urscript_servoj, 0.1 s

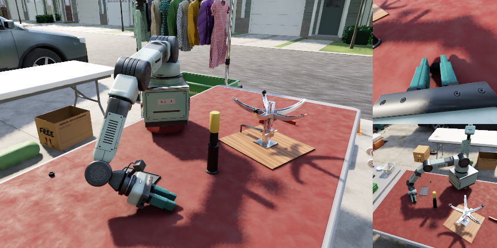R joints 111 88 -8 55 72 82 35, -53 -606 22, 89 -18 -42, -20 -98 0, 25. Camera -134 -1239 548, 18 90 -40, 98 -19 1
servoj([1.9438, 1.5430, -0.1371, 0.9604, 1.2636, 1.4247, 0.6132])
rq_move(188)

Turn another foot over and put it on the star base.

rq_move(199)
